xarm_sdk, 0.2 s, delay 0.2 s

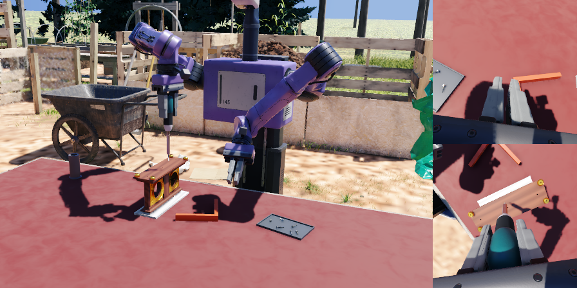R 523 -77 315, 0 1 -100, 98 -18 0, 35. L 485 139 119, 75 14 -65, 18 -98 -1, 11. Base. Camera 1642 650 593, -86 -43 -27, -45 89 2
right.set_servo_cartesian([523.5, -77.2, 314.5, 179.8, -0.3, 79.6])
right.set_gripper_position(313)
left.set_servo_cartesian([484.6, 138.6, 118.6, -179.5, -49.5, 9.9])
left.set_gripper_position(100)
base.move(0.0, 0.0, 0.0)

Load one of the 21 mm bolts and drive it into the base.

right.set_servo_cartesian([523.9, -100.2, 304.4, 180.0, -0.1, 79.6])
right.set_gripper_position(224)
left.set_servo_cartesian([478.3, 182.8, 104.4, -179.4, -30.3, 6.4])
